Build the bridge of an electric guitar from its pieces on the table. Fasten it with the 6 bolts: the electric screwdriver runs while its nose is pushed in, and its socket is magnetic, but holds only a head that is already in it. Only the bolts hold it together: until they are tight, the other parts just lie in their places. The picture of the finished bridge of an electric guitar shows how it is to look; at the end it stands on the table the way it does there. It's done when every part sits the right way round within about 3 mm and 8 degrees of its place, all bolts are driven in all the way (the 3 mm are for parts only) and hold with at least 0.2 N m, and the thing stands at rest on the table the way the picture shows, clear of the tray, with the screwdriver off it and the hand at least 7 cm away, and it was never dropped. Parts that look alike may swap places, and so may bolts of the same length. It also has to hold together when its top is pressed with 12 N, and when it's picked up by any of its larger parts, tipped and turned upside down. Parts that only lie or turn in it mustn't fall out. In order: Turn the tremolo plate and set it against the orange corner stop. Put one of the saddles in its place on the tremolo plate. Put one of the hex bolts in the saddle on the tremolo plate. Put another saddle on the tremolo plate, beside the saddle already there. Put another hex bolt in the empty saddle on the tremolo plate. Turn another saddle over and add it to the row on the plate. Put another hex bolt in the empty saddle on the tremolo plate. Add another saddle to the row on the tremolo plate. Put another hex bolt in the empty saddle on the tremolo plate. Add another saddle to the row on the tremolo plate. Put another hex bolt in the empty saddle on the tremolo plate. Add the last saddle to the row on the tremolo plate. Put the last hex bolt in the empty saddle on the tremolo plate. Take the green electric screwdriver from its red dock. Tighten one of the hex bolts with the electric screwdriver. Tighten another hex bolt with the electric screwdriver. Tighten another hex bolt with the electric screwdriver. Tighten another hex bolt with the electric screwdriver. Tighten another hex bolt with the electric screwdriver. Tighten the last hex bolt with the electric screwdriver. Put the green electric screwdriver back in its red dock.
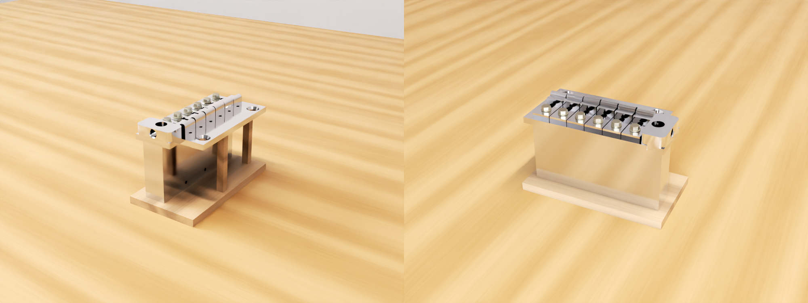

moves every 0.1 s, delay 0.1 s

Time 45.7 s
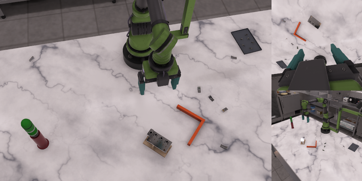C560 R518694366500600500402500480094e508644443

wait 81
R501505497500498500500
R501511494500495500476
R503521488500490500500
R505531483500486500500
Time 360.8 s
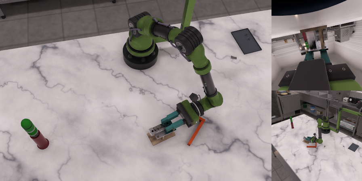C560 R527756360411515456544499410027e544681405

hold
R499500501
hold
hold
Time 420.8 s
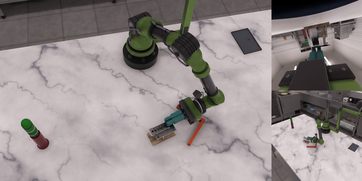C560 R530754363411509456544500410006e542684401

hold
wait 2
R500500500500500500515
R500500500500500500504
hold
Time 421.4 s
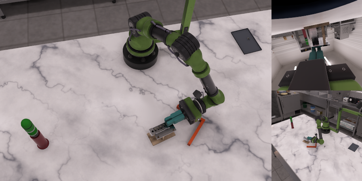C560 R530754363411509456544500410006e542684401

hold
hold
hold
hold
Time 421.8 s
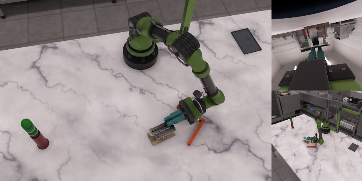C560 R530754363411509456544500410010e542684401

hold
hold
R500499500
R501498500
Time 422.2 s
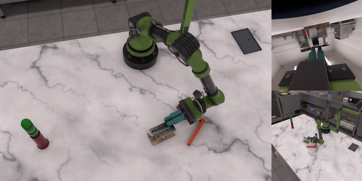C560 R530754363411509456544500410010e542684401

R502496500
R504494501500500500529
R508493504
R511494506
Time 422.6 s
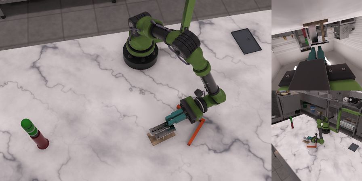C560 R531752363411509456544500410010e542682402

R514494507
R515494507
R513495507
R508497505
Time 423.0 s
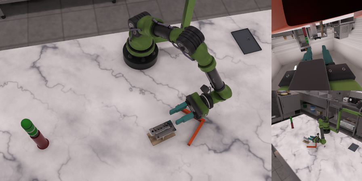C560 R537750366411509456544500410039e546681405

R504498502
hold
hold
hold
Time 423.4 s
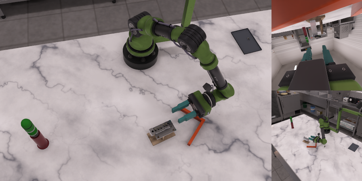C560 R539749367411509456544500410039e547681407

hold
hold
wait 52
R500500501500501500500
R501498502501503498500
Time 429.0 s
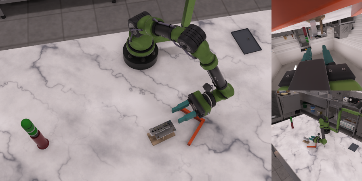C560 R539749367411509456544500410039e547681407

R501495505502507495500
R501490509503513492500
R502487514503518489500
R503484518503522486500
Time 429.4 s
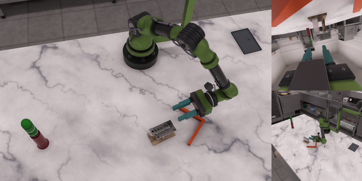C560 R539747369407516466534500406039e545678407

R504482521503525484500
R506482521501526483500e488483507
R508484521499526483500
R509485519498526483500
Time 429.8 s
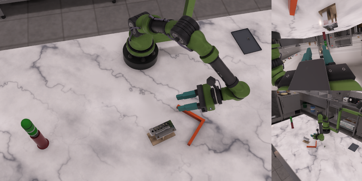C560 R540740377407536496504500400039e540671409

R509487517496526483500
R510489516494527484500
R511491515493527485500
R511493514492526485500
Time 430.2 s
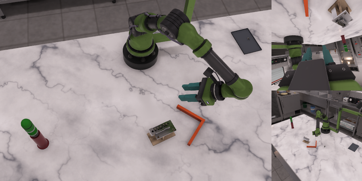C560 R545733386427561531460499408039e530666409

R511496513490526486500
R513498511488526488500
R514500510487527489500
R514502508486527489500
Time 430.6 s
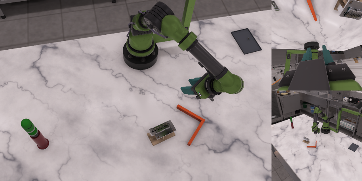C560 R550731391457579543428499430039e517660412

R514504506486527490500
R515508504485526492500
R515511503484526494500
R514513501483527496500
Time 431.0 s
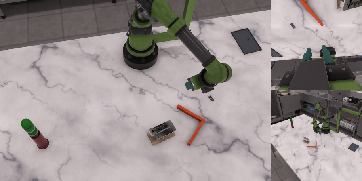C560 R556733394486592536407500464039e511652422

R514515500482527498500
R514518499482526499500
R514520499483526500500
R513522498483526502500
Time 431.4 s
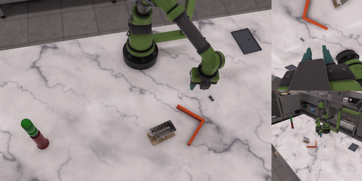C560 R562740395499599514400499503039e511647433

R513523498483526504500
R513525498483527506500
R513527497484527508500
R512528497485527509500
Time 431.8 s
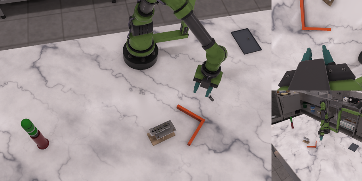C560 R568750394494599489409499541039e518648434

R510528498486526509500
R509525499488523509500
R508521499491519509500
R506515499494514507500
